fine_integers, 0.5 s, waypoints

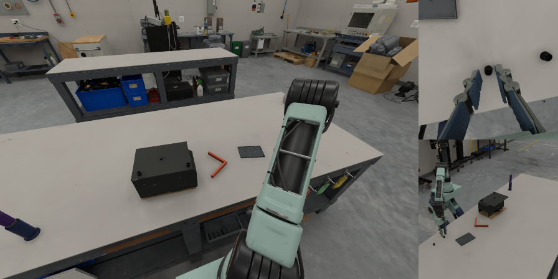R 406 -445 50, 0 1 -100, -2 -100 -1, 27. Base. Camera 0 108 691, 72 -25 -65, -32 -95 0
40601,-44519,4955,-31355,246,44,2675,0,0,0

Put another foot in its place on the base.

40537,-44509,2933,-31356,248,38,2392,0,10,0
